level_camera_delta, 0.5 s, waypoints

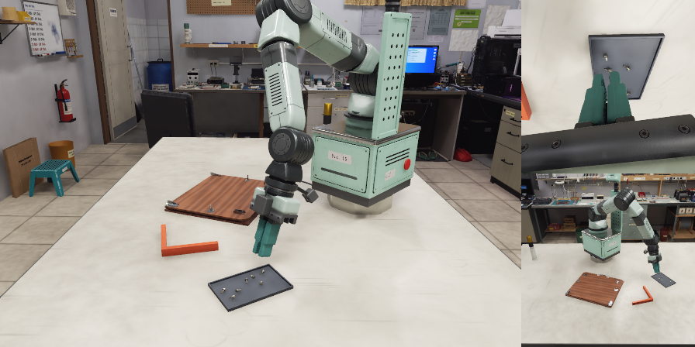R 7 425 735, -26 94 -22, 66 0 -75, 8. Camera 487, 0 33 94, 100 -1 0

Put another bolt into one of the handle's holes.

R503540503456500551501
